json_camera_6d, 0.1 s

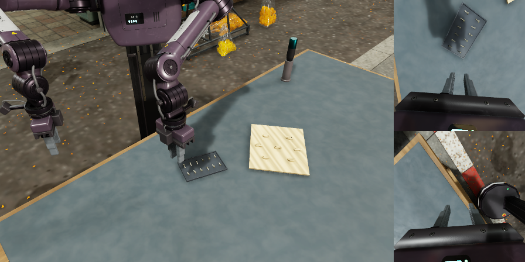R -423 42 923, 1 77 64, -23 -62 75, 44. L -60 76 933, 2 79 61, 74 40 -55, 22. Base. Camera 772, -1 -77 -64
{"right": {"position": [-0.423, 0.042, 0.923], "rotation": [-0.972, 0.156, -0.175, -0.234, -0.616, 0.752], "gripper": 0.044}, "left": {"position": [-0.060, 0.076, 0.933], "rotation": [0.678, -0.462, 0.572, 0.735, 0.403, -0.545], "gripper": 0.022}, "base": [0.000, 0.000, 0.000]}

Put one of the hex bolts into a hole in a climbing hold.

{"right": {"position": [-0.423, 0.042, 0.923], "rotation": [-0.972, 0.155, -0.175, -0.234, -0.616, 0.752], "gripper": 0.044}, "left": {"position": [-0.051, 0.075, 0.939], "rotation": [0.785, -0.377, 0.491, 0.617, 0.406, -0.674], "gripper": 0.013}, "base": [0.000, 0.000, 0.000]}
